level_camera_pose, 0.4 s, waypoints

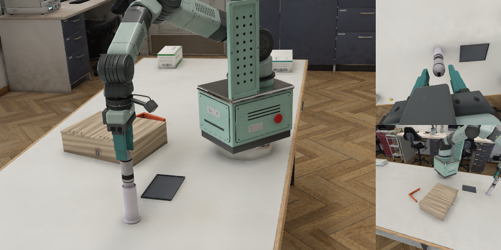R -195 559 1250, 0 100 1, 18 -1 98, 50. Camera 772, -2 37 93, 100 5 0
R451640562500600501518499598050

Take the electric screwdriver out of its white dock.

R452655562
